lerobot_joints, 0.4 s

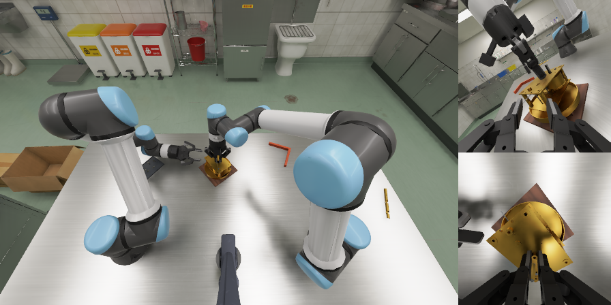R joints 37 22 99 116 85 38, 428 46 112, -12 2 -99, -3 -100 -2, 9. L joints -14 33 116 60 24 -31, 474 159 84, -16 -99 0, -84 14 -52, 39. Camera -86 -1 856, 60 -1 -80, -2 -100 0
{"right_j1.pos": 36.6, "right_j2.pos": 21.7, "right_j3.pos": 98.8, "right_j4.pos": 115.5, "right_j5.pos": 84.9, "right_j6.pos": 37.8, "right_grip.pos": 11, "left_j1.pos": -14.1, "left_j2.pos": 32.9, "left_j3.pos": 116.1, "left_j4.pos": 59.6, "left_j5.pos": 23.8, "left_j6.pos": -30.6, "left_grip.pos": 46}

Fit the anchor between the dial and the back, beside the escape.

{"right_j1.pos": 36.5, "right_j2.pos": 21.8, "right_j3.pos": 99.0, "right_j4.pos": 115.7, "right_j5.pos": 84.8, "right_j6.pos": 37.7, "right_grip.pos": 0, "left_j1.pos": -13.4, "left_j2.pos": 33.8, "left_j3.pos": 113.6, "left_j4.pos": 57.4, "left_j5.pos": 24.5, "left_j6.pos": -54.6, "left_grip.pos": 46}
